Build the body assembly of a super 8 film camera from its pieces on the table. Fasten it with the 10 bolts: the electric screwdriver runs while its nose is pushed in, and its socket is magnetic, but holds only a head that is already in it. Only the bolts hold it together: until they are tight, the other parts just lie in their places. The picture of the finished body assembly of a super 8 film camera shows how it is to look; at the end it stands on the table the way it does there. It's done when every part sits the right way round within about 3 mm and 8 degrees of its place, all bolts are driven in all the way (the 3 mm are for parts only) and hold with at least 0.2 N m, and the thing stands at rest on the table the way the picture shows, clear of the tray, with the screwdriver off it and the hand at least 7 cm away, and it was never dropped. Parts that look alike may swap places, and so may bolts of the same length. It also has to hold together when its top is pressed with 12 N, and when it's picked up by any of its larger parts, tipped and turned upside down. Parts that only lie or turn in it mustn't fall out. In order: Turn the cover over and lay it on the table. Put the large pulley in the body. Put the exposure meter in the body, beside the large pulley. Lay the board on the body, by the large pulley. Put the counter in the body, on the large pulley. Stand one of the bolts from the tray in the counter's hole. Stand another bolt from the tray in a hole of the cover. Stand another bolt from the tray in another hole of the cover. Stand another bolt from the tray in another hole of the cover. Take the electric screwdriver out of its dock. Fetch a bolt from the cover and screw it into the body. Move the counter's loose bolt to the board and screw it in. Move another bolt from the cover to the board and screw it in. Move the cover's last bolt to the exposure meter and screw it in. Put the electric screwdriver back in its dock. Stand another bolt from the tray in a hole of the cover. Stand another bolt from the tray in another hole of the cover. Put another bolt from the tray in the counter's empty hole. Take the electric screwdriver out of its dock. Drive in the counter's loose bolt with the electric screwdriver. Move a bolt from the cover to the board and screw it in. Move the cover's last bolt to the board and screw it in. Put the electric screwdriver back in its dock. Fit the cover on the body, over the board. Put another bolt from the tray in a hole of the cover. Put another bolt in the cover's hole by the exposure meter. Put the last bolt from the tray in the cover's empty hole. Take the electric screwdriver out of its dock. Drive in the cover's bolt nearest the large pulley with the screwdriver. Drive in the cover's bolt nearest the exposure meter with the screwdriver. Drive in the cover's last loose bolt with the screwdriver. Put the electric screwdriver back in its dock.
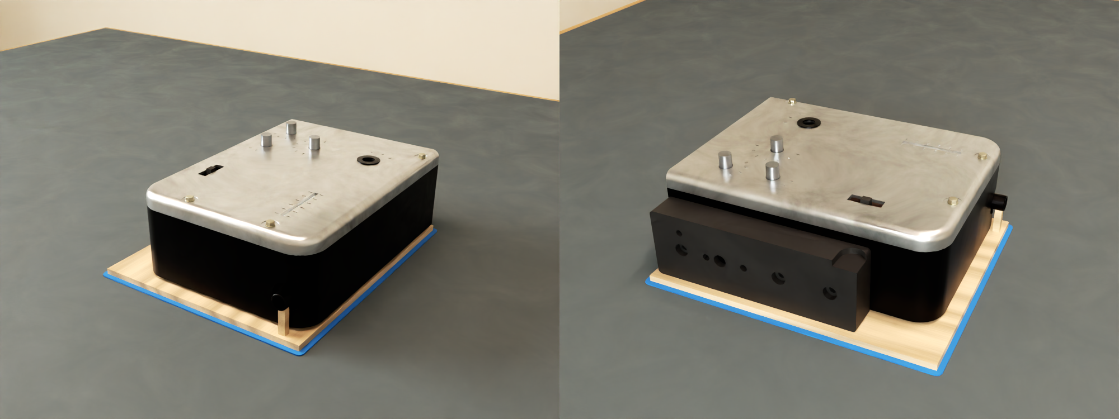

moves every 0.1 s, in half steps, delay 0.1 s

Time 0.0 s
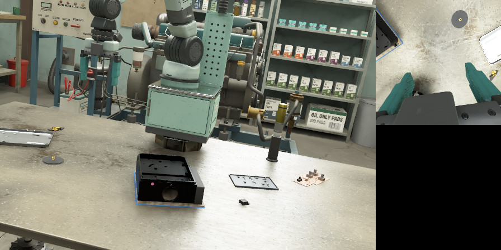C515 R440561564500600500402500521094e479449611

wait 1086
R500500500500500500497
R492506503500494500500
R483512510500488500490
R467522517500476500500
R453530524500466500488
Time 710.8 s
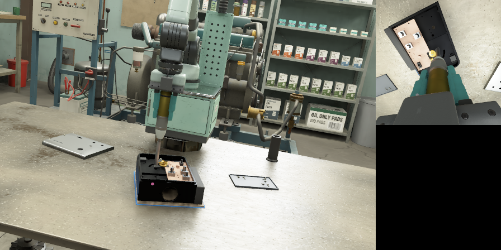C515 R494575528498600499400498507034e499458586

hold
hold
hold
hold
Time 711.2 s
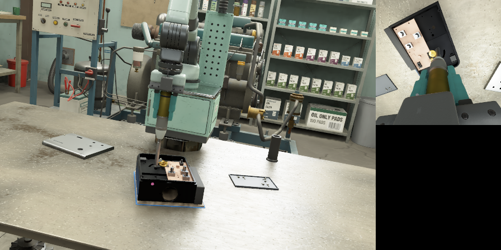C515 R494575528499600499400499507034e499458586

hold
hold
hold
hold
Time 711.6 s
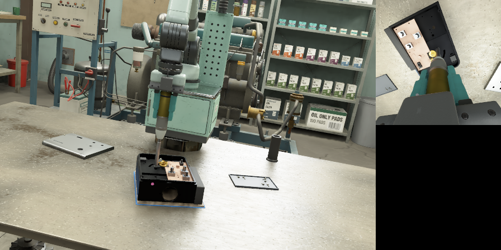C515 R494575528498600499400498507034e499458586

hold
hold
hold
hold
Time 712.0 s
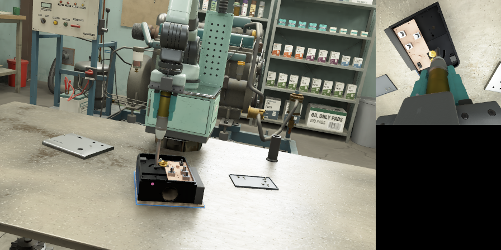C515 R494575528498600499400498507034e499458586

hold
hold
hold
hold
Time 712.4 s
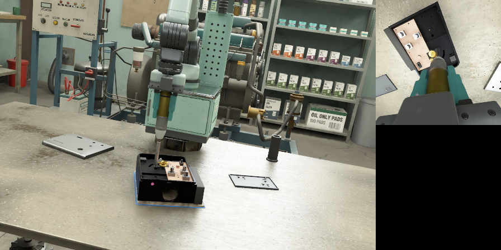C515 R494575528498600499400498507034e499458586

hold
hold
hold
hold
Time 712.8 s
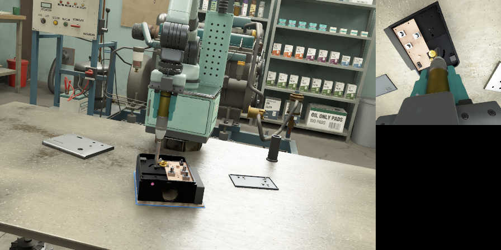C515 R494575527498600499400499507034e499458586

hold
hold
hold
hold
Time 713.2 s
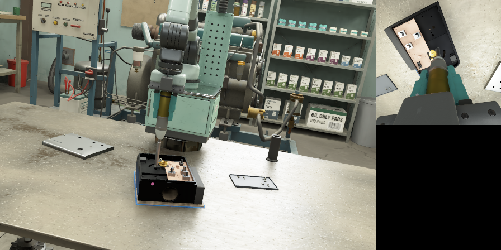C515 R494575527498600499400498507034e499458586

hold
hold
hold
hold
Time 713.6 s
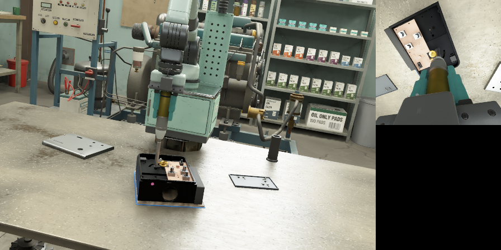C515 R494575528498600499400498507034e499458586

hold
R502504501
R502504501
R502502501
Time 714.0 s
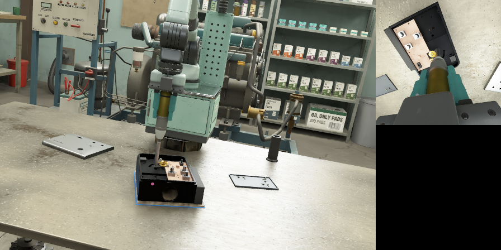C515 R494575528498600500400498507034e499458585

R497500501
hold
R498500499
R498498499
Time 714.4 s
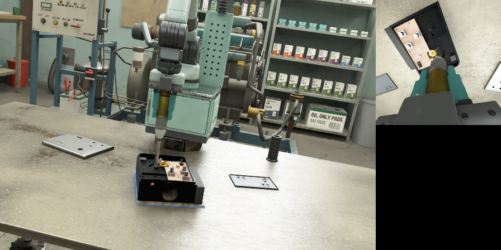C515 R494574528500600500400500507034e498458586

R498496499
R498492499
R498490499
R500490500
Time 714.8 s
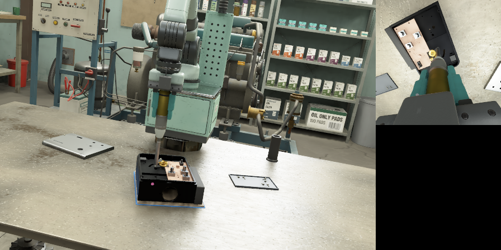C515 R494573527500600500400500507034e498458586

R500488500
R500488500
R500490500
R500492500
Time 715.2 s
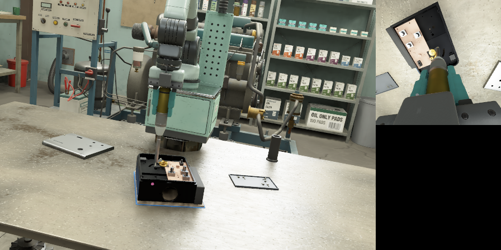C515 R494571528500600500400500507034e498457587

R500494500
hold
hold
hold
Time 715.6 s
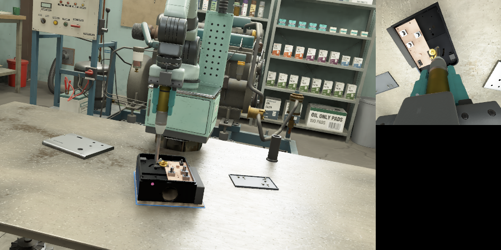C515 R494571528500600500400500507034e498457588

hold
hold
hold
hold
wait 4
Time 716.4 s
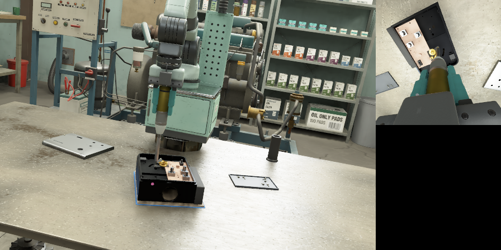C515 R494571528500600500400500507034e498457588

hold
hold
hold
hold
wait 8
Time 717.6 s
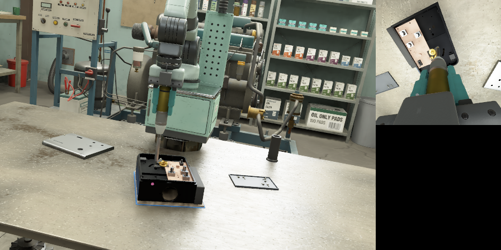C515 R494571528500600500400500507034e498457588

hold
hold
hold
hold
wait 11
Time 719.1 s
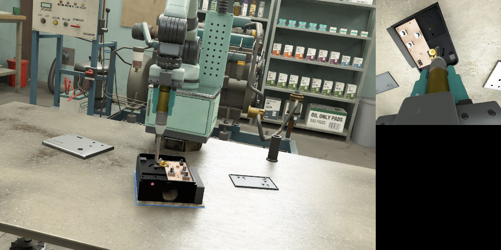C515 R494571528500600500400500507034e498457588

hold
hold
hold
hold
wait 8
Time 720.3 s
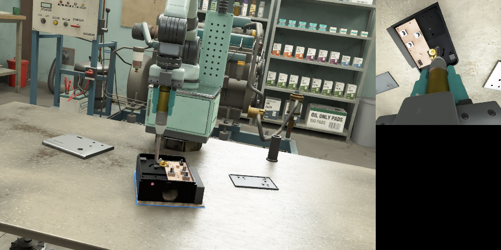C515 R494571528500600500400500507034e498457588

hold
hold
hold
hold
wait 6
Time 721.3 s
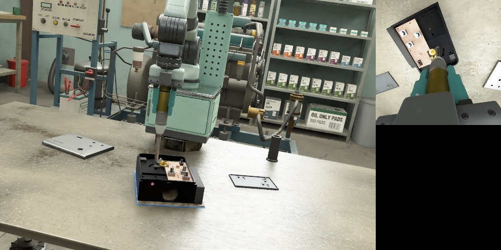C515 R494571528500600500400500507034e498457588

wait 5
R500494500
R500488500
R503480497
R510470491
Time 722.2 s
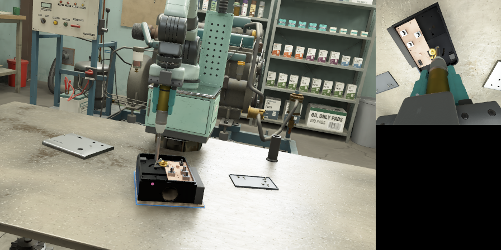C515 R494569528500600500400500507034e498456589

R523464481
R538468466
R551476450
R568488431
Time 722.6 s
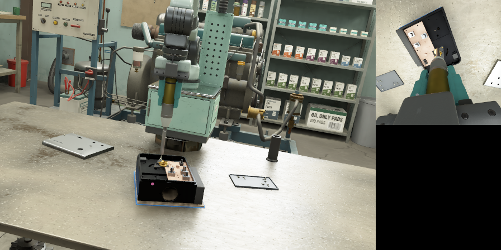C515 R500563522500600500400500507034e501457587

R576498421
R568508431
R556512443
R540520462
